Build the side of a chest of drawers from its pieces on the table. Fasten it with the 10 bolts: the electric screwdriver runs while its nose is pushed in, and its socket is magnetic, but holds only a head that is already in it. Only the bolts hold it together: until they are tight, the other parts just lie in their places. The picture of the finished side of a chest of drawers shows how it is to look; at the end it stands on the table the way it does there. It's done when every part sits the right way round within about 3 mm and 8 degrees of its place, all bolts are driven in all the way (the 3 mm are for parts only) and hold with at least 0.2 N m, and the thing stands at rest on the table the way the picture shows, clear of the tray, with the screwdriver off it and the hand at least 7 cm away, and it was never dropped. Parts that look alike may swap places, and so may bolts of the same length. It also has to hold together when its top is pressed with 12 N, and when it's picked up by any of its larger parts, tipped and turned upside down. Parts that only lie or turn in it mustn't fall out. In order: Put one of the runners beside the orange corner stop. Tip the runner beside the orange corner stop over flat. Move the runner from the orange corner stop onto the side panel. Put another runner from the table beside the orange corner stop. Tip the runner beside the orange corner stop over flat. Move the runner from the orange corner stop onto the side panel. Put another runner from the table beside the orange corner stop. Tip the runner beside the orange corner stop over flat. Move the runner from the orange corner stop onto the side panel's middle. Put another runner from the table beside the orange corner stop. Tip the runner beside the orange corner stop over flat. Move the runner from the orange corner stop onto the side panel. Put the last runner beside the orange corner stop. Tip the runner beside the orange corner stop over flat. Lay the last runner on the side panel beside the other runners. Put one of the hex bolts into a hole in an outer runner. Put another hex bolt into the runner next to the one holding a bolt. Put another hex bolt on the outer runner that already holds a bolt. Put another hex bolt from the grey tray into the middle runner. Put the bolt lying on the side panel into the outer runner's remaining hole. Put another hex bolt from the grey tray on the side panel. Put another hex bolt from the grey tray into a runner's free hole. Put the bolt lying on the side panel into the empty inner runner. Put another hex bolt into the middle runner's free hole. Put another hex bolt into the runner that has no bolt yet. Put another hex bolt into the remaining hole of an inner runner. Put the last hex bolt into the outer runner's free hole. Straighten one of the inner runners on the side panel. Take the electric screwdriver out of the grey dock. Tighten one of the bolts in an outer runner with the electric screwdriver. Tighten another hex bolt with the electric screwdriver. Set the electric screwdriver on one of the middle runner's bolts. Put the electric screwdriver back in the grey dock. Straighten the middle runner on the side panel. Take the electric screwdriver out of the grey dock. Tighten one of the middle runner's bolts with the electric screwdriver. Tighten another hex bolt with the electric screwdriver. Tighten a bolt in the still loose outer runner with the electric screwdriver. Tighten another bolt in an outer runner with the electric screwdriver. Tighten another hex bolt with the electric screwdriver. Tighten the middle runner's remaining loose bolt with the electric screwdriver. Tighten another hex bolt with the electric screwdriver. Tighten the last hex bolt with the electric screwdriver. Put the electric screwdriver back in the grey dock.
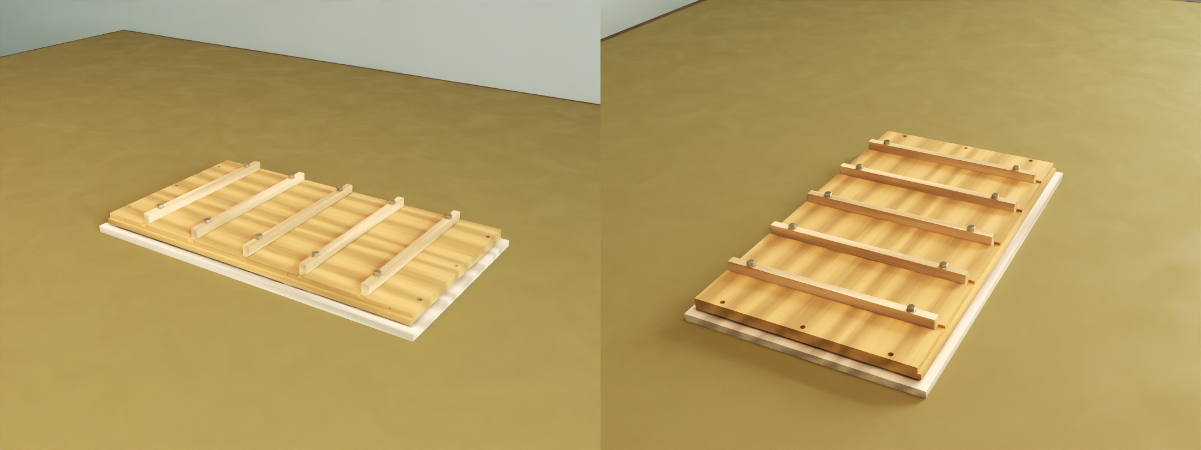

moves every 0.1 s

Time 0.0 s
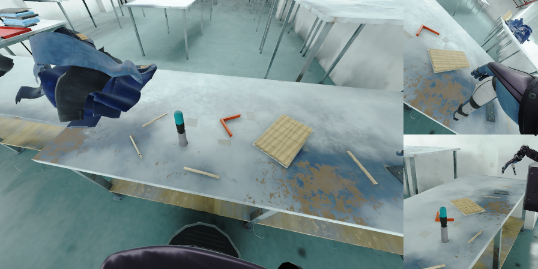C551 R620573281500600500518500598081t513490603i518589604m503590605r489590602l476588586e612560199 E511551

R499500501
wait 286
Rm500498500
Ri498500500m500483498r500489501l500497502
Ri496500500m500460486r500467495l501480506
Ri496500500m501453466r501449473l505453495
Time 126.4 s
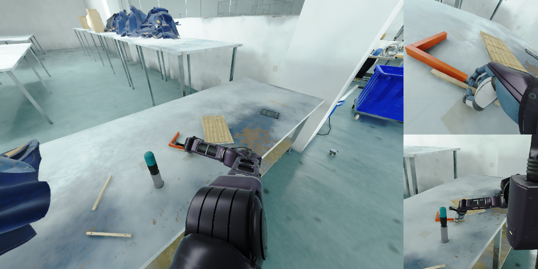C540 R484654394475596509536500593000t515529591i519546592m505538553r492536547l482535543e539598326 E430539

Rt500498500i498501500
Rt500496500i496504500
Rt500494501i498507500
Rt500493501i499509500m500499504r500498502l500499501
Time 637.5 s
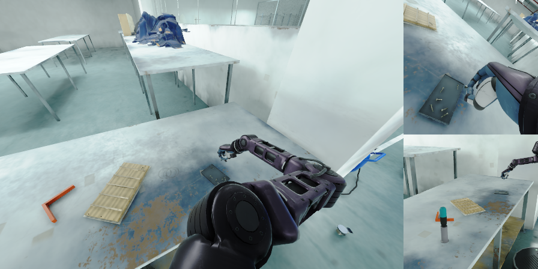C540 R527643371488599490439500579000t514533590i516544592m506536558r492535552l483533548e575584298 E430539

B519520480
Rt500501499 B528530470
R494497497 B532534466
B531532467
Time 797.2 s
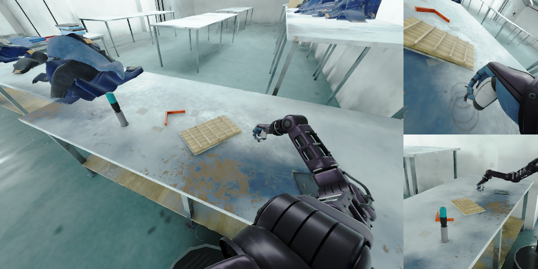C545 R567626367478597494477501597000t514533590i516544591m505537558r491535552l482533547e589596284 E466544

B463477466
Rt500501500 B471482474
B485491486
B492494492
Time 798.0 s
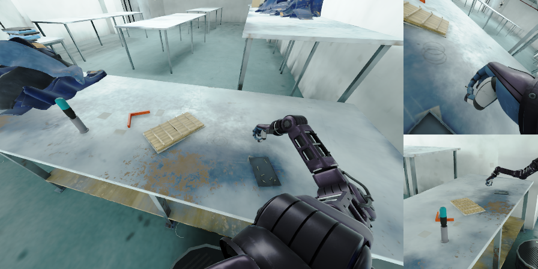C545 R567626367478597494477501597000t514533590i516544591m505537558r491535552l482533547e588596284 E466544

B470473470
B480483480
hold
hold
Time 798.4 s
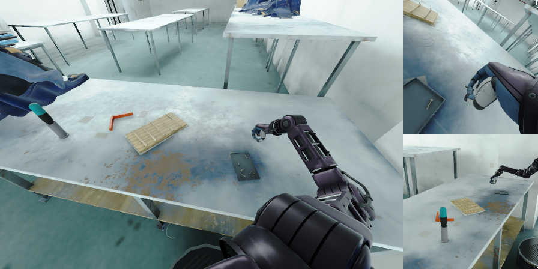C545 R565626367478597494476501597000t514533590i516544591m505537558r491535552l482533547e590596283 E466544

hold
hold
hold
hold
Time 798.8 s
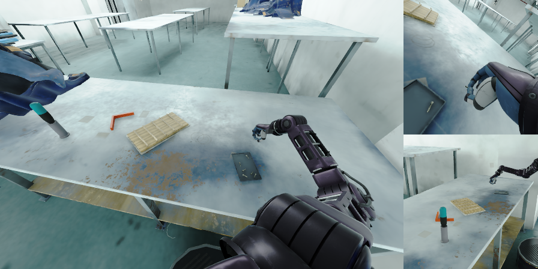C545 R566626367478597494477501597000t514533590i516544591m505537558r491535552l482533547e591596282 E466544

hold
R499499500
hold
hold
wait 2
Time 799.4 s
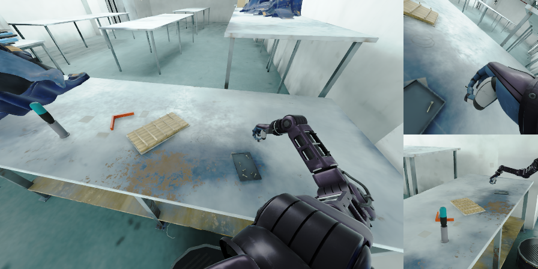C545 R566626367479597494477501597000t514533590i516544591m505537558r491535552l482533547e592596282 E466544

R492499503502498498500t501500500i500499500
R483499506504497495500m500500501
R474498509506495492500r500499501
R468497511507493490500
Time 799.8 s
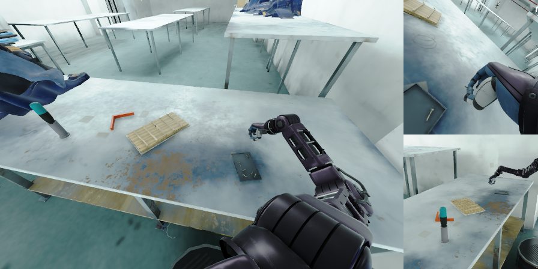C545 R561626370485599498472498596000t515533590i516544592m505537559r491535552l482533547e591595284 E466544

R463497514509492488500m500500501l500500501
R460497516510491487500
R456499518510490486500
R454501518510491487500
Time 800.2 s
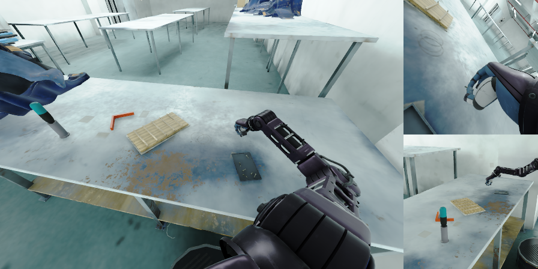C545 R545625377503599510459492591000t515533590i516544592m505537560r491534553l482533548e587593294 E466544

R454500518510491487500
R454499518511490487500
R456498517511490486500
R456498515510490486500m500500501r500500501
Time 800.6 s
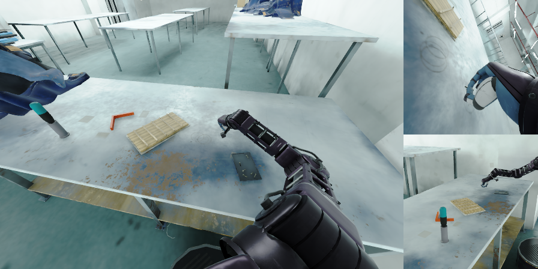C545 R527625385520594526446489583000t515533590i516544592m505537560r491534553l482533548e576595304 E466544

R457499515510491487500
R457500516511491487500
R457501517511490487500
R457500517510490486500
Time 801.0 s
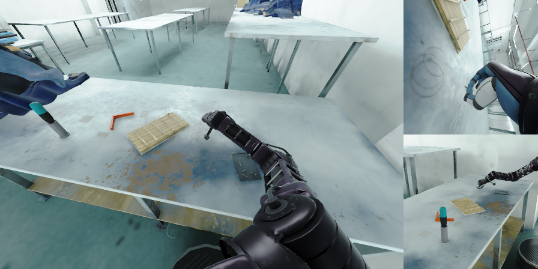C545 R510624392533584543433489573000t515533590i516544592m505536561r491534554l482533548e560600312 E466544

R457499517510490486500
R457498517511490487500
R456499516511490487500
R457500514510491487500
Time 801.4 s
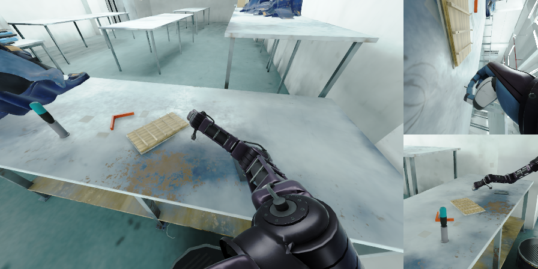C545 R492624400541569559422494562000t515533590i516544592m505536561r491534554l482533548e544601317 E466544

R457500514510491486500
R458501514510490486500
R463502513509491488500
R470503511508493490500
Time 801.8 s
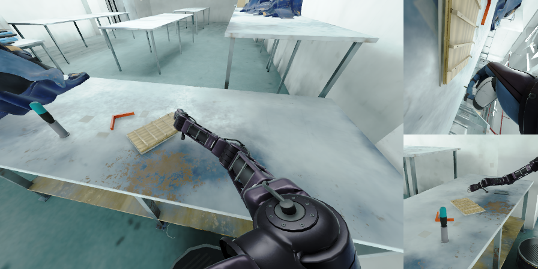C545 R477623406544553572415501552000t515533590i516544592m505536561r491534554l482533548e527599319 E466544

R478505508506495493500
R485508506504496495500
R492507503
hold
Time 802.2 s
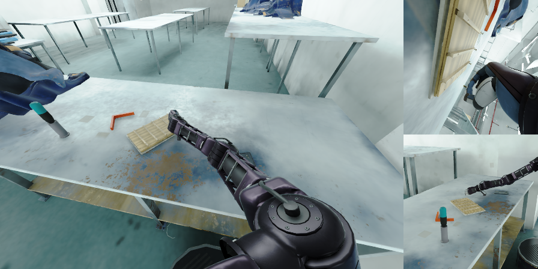C545 R469626410544543579412506546000t515533590i516544592m505536561r491534554l482533548e518597319 E466544

hold
hold
hold
hold
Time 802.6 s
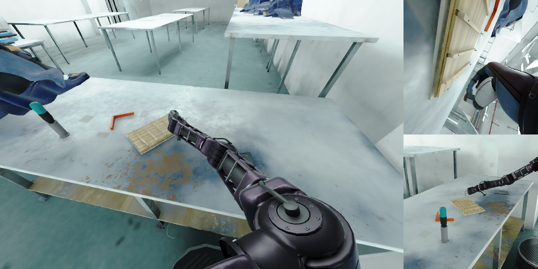C545 R469626410544543579411506546000t515533590i516544592m505536561r491534554l482533548e518597319 E466544

hold
hold
hold
hold
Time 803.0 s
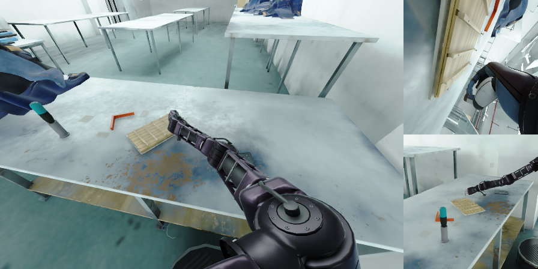C545 R469626410544543579411506546000t515533590i516544592m505536561r491534554l482533548e518597319 E466544

hold
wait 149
B502501501
B508506503
B519514507
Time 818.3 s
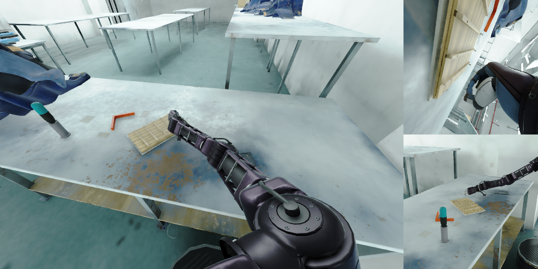C545 R468626410544543579411506546000t515533590i516544592m505536561r491534554l482533548e517597320 E466544

B530522512
B538528515
B545533517
B548536519
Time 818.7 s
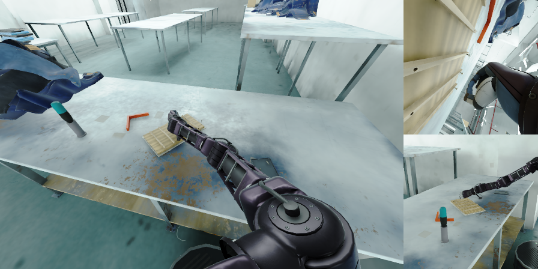C545 R468626410544543579411506546000t515533590i516544592m505536561r491534554l482533548e518597319 E466544

B548536519
B546535519
B541531517
B535526514
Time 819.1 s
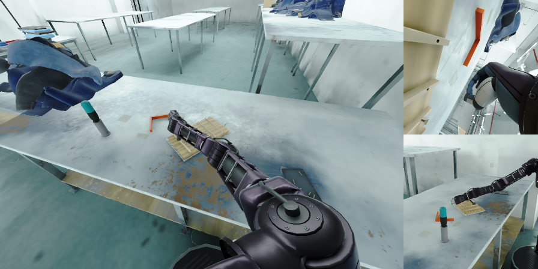C545 R469626410544543579412506546000t515533590i516544592m505536561r491534554l482533548e519597319 E466544

B526519510
B514510505
hold
hold
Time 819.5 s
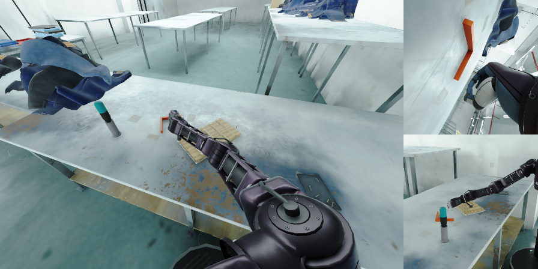C545 R470626410544543579412506546000t515533590i516544592m505536561r491534554l482533548e520597319 E466544

hold
hold
hold
hold
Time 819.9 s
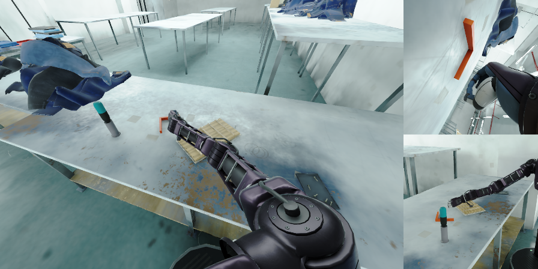C545 R469626410544543579411506546000t515533590i516544592m505536561r491534554l482533548e518597319 E466544

hold
hold
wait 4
R500498499
Re502505502
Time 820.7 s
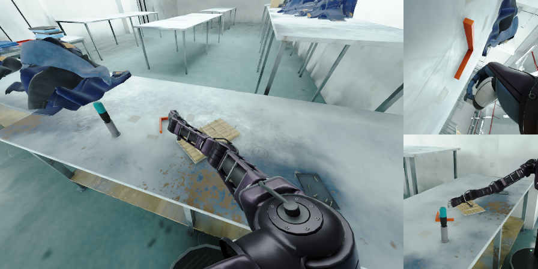C545 R469626410544543579411506546000t515533590i516544592m505536561r491534554l482533548e518597319 E466544

Re504510503
Re504513504
Re504512504
Re504512504
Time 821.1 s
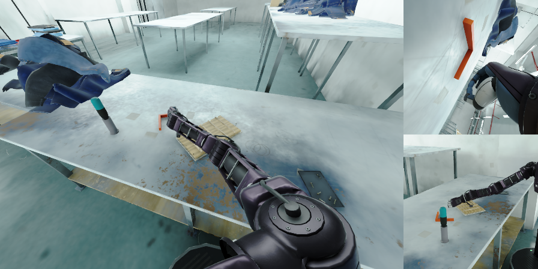C545 R469619410544543579411506546000t515533590i516544592m505536561r491534554l482533548e520596321 E466544

Re503511503
R500499499
Re501506502
hold
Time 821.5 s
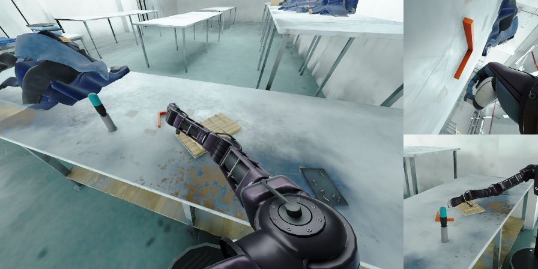C545 R469615410544543579411506546000t515533590i516544592m505536561r491534554l482533548e521595322 E466544

hold
hold
hold
hold
hold
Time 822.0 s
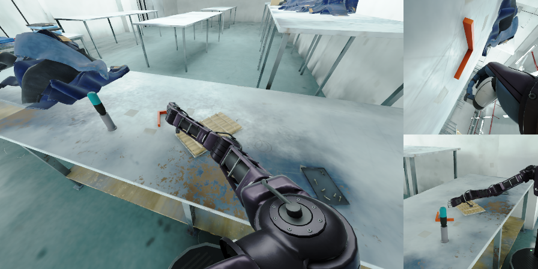C545 R469614410544543579411506546000t515533590i516544592m505536561r491534554l482533548e521594322 E466544

R502500498
R511500498498501502500t500498500i500502500l500500501
R522499499496503504500t500495500i499506500m500500501r500500501
R532498501494504506500t500494500i499509500m500500502l500500501
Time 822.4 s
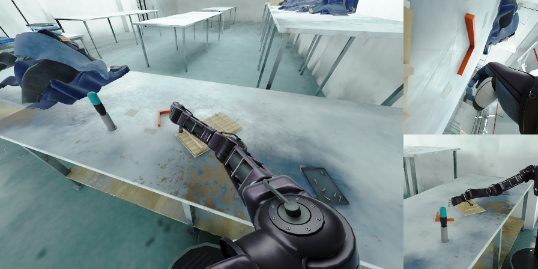C545 R475614410544548576413504548000t515530590i516547592m505536561r491534555l482533549e525594322 E466544

R539499501492505507500t500495500r500500501
R546499500490506508500
R551500499490507509500
R551500500490507510500
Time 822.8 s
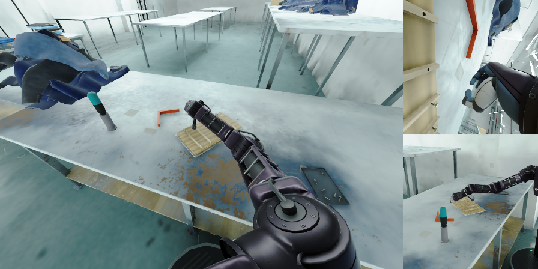C545 R494615410543563564417501555006t515526590i515553592m505536562r491534555l482533550e539594322 E466544

R551499502490507509500
R550498501490507509500
R551497500490507509500
R551497500489506509500
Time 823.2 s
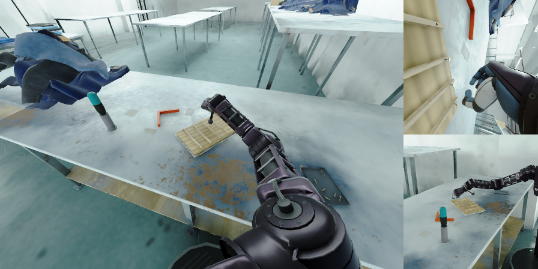C545 R516615411539577550422499563006t515526590i515553592m505536562r491534555l482533550e553591321 E466544

R551496501489506509500
R550498501490507510500
R551499500490507510500
R551499500490507509500
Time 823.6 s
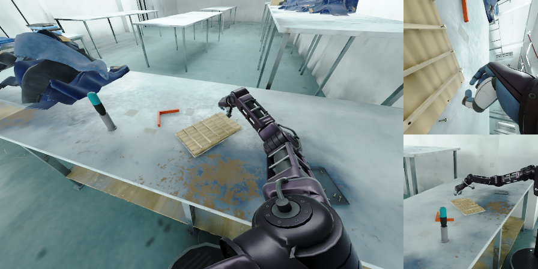C545 R537614411531589534429498570006t515526590i515553592m505536562r491534555l482533550e563585319 E466544

R549499500490506508500
R544502500491506507500
R536507500493505506500
R525511500495503504500
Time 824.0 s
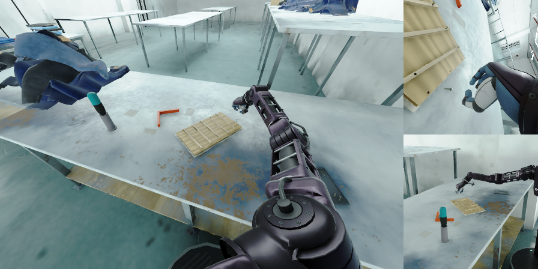C545 R554617411524595521435500576006t515526590i515553592m505536562r491534555l482533550e566581319 E466544

R515515500497502502500
R506516501499501501500
R501516501
R499514500
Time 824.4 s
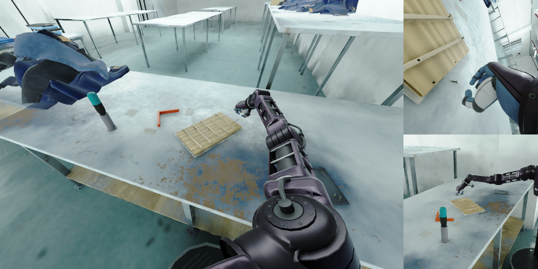C545 R557624412523596519435500576006t515526590i515553592m505536562r491534555l482533550e564582320 E466544

R498511499
R499505499
hold
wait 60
R498500498499501501500
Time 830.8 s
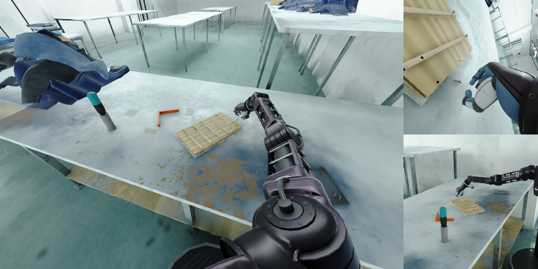C545 R556626412523595519435500576006t515526590i515553592m505536562r491534555l482533550e563583320 E466544

R496501497498501503500
R494503496497501504500
R493505495496502505500
R492506494496502505500
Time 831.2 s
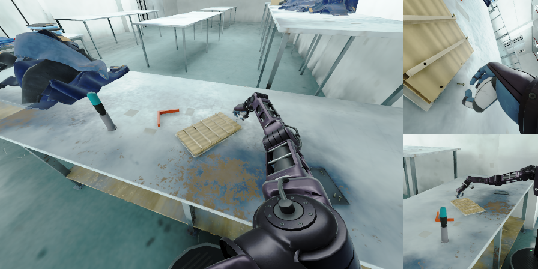C545 R554628411518597514437500578006t515526590i515553592m505536562r491534555l482533550e562583321 E466544

R492505495496501505500
R494505496497501504500
R497505497
R499504497
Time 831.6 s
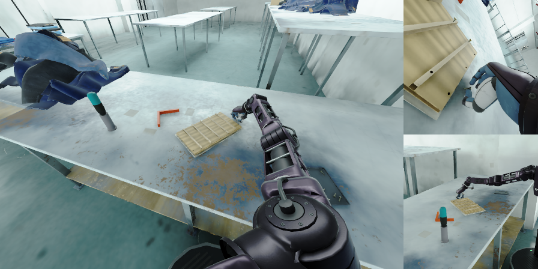C545 R552630409513599510438500579006t515526590i515553592m505536562r491534555l482533550e560584321 E466544

R500503498
R500502498
hold
R500500498499500500500
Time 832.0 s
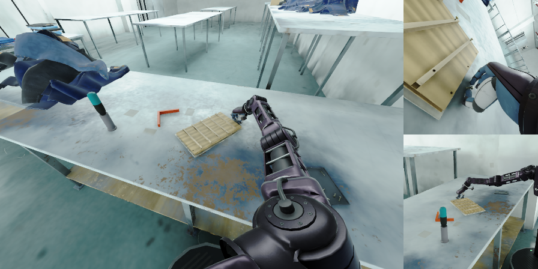C545 R552631409513599510438500579006t515526590i515553591m505536562r491534555l482533550e561584321 E466544

hold
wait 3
Rt500501501
R499501499t500505501i500496501
Rt500505500
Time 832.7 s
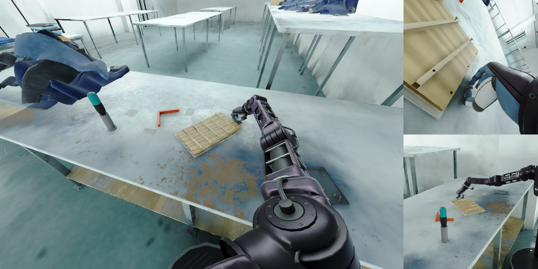C545 R552631409513599509438500579004t515528591i515552591m505536562r491534555l482533550e560584321 E466544

Ri501495501
R500500499t500503500i501495500
Ri501495500
Rt500502500i500496500
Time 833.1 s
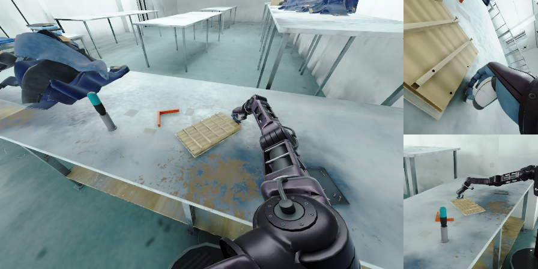C545 R552631409513599509438501579000t515532591i516546591m505536562r491534555l482533550e560584322 E466544

Rt500503500i500496500
Rt500501500i500499500
R500501499t500501498i500499499m500500499r500500499
Rm500500498r500500498l501500498
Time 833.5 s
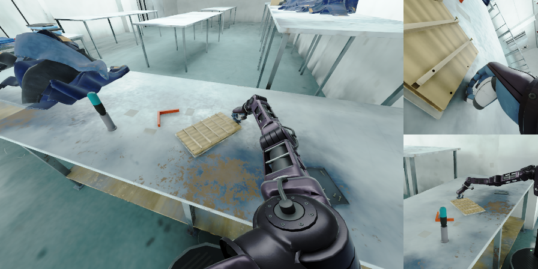C545 R552631409513599509438501579000t515533590i516544591m505536562r491534555l482533550e560584322 E466544

Rt500502499i500498499m500500497r500500497
Rm500500497
Rr500501498l500500498
Rm500500498
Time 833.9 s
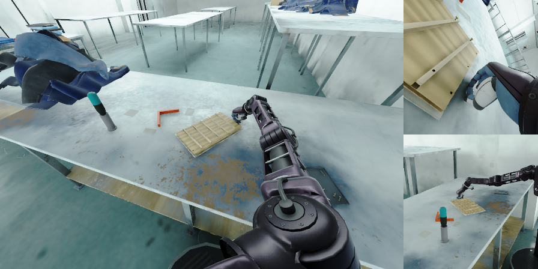C545 R552631409513599509438500579000t515533590i516544591m505537559r492534552l482533547e560584322 E466544

hold
hold
R500498498
R500496498i500498500
R499491499e500501499
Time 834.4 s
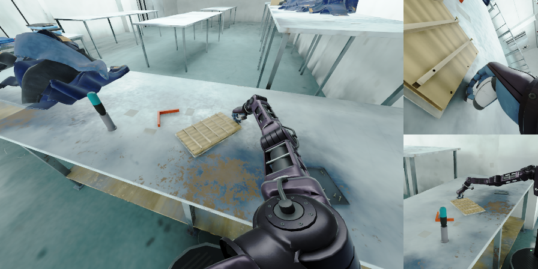C545 R552631409513599509438501579000t515533590i516544591m506537558r492535551l482533546e561584321 E466544

R499485499l500500501
R499481499t500501499m500500501
R501478499
R500476499
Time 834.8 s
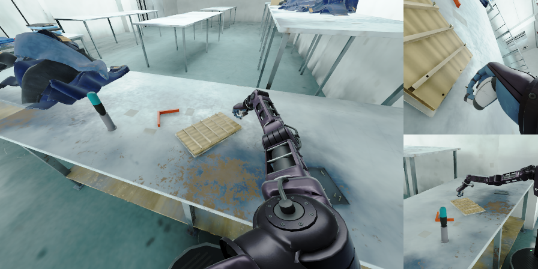C545 R552624409513599509438501579000t515533590i516544592m506536558r492535551l482533547e562582321 E466544

R500475498t500501500r500500501
R499478498
R500482499
R500488499
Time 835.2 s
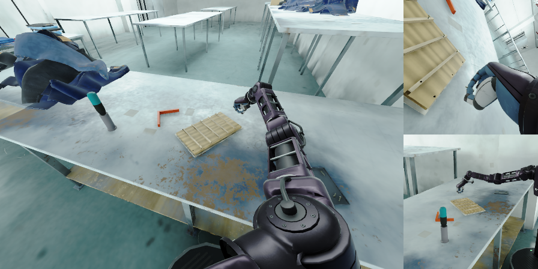C545 R552615409513599509438501579000t515533590i516544592m506536558r492535552l482533547e563579322 E466544

R500494499
hold
hold
hold
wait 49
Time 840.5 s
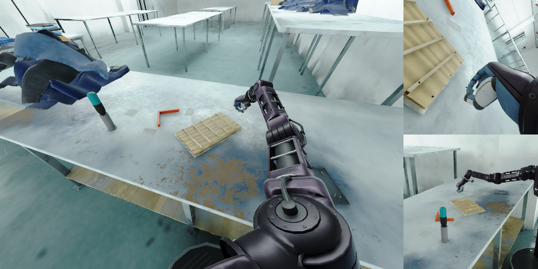C545 R552614409513599509438501579000t515533590i516544592m506536558r492535552l482533547e563579322 E466544

B495496492
B484489475
B472482458
B465478449
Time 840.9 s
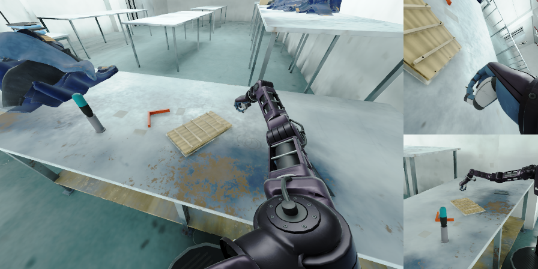C545 R554614408513599509438501579000t515533590i516544592m506536558r492535552l482533547e565579321 E466544

R501498497 B465477448
B472481457
B484489474
B492494487
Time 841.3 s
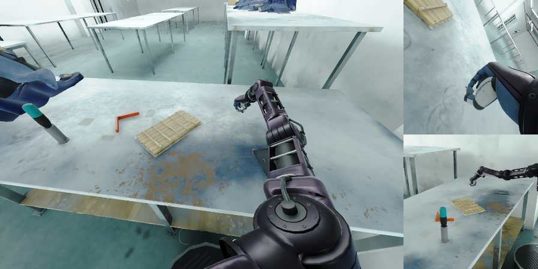C545 R551613409512599510438500579000t515533590i516544592m506536558r492535552l482533547e561579322 E466544

B490491483
B482481467
B473473452
B471470448
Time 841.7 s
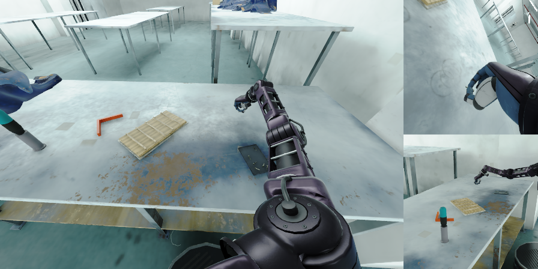C545 R553614409513599509438501579000t515533590i516544592m506536558r492535552l482533547e564579321 E466544

B473473453
B482482468
B493493486
hold
